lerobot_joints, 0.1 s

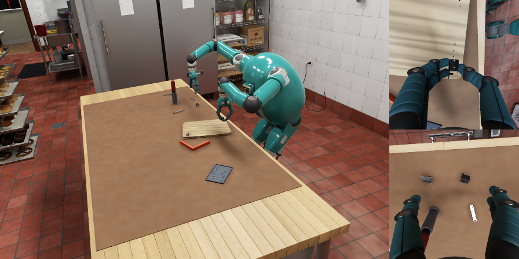R joints 88 108 -64 119 103 -80 -56, 409 -400 892, 0 0 -100, 0 100 0, 126, tips 0 -75 146, 12 74 147, -12 74 147. L joints 91 56 -57 128 -95 99 -104, 384 112 844, 0 0 -100, -97 24 0, 13, tips 0 14 145, 12 -16 146, -12 -15 146. Torso joints 388. Base. Camera 1119 1740 1669, -27 -85 -45, -94 34 -7
{"right_j1.pos": 88.1, "right_j2.pos": 108.3, "right_j3.pos": -63.9, "right_j4.pos": 118.9, "right_j5.pos": 102.9, "right_j6.pos": -80.4, "right_j7.pos": -55.7, "right_grip.pos": 100, "right_thumb_x.pos": 0.0, "right_thumb_y.pos": -74.9, "right_thumb_z.pos": 145.6, "right_index_x.pos": 11.5, "right_index_y.pos": 73.7, "right_index_z.pos": 146.7, "right_middle_x.pos": -11.5, "right_middle_y.pos": 73.7, "right_middle_z.pos": 146.7, "left_j1.pos": 91.2, "left_j2.pos": 56.2, "left_j3.pos": -57.4, "left_j4.pos": 128.1, "left_j5.pos": -94.6, "left_j6.pos": 99.2, "left_j7.pos": -103.5, "left_grip.pos": 10, "left_thumb_x.pos": 0.0, "left_thumb_y.pos": 14.3, "left_thumb_z.pos": 145.4, "left_index_x.pos": 11.5, "left_index_y.pos": -15.7, "left_index_z.pos": 146.0, "left_middle_x.pos": -11.5, "left_middle_y.pos": -15.3, "left_middle_z.pos": 146.4, "t1.pos": 388.3, "forward.pos": 0.0, "left.pos": 0.0, "turn_left.pos": 0.0}

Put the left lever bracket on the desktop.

{"right_j1.pos": 88.4, "right_j2.pos": 108.5, "right_j3.pos": -63.7, "right_j4.pos": 118.9, "right_j5.pos": 103.1, "right_j6.pos": -80.6, "right_j7.pos": -55.8, "right_grip.pos": 100, "right_thumb_x.pos": 0.0, "right_thumb_y.pos": -74.9, "right_thumb_z.pos": 145.6, "right_index_x.pos": 11.5, "right_index_y.pos": 73.6, "right_index_z.pos": 146.8, "right_middle_x.pos": -11.5, "right_middle_y.pos": 73.6, "right_middle_z.pos": 146.8, "left_j1.pos": 92.2, "left_j2.pos": 55.6, "left_j3.pos": -59.8, "left_j4.pos": 127.5, "left_j5.pos": -95.2, "left_j6.pos": 97.0, "left_j7.pos": -106.0, "left_grip.pos": 0, "left_thumb_x.pos": 0.0, "left_thumb_y.pos": 5.1, "left_thumb_z.pos": 142.1, "left_index_x.pos": 11.5, "left_index_y.pos": -8.9, "left_index_z.pos": 144.1, "left_middle_x.pos": -11.5, "left_middle_y.pos": -6.8, "left_middle_z.pos": 143.5, "t1.pos": 386.9, "forward.pos": 0.0, "left.pos": 0.0, "turn_left.pos": 0.0}
